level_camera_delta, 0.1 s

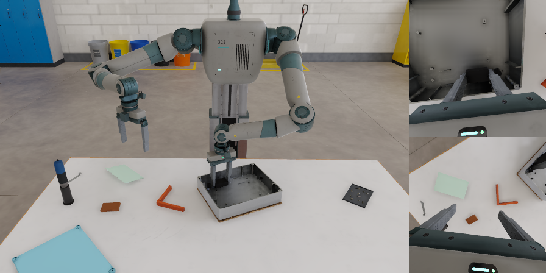R -309 639 1175, 0 100 0, 81 0 -58, 128. L 70 858 1197, -1 100 2, -92 -1 -38, 64. Base. Camera 896, 0 46 89, 100 1 0

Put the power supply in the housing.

R500500500 L500500500500500500514 B500500500
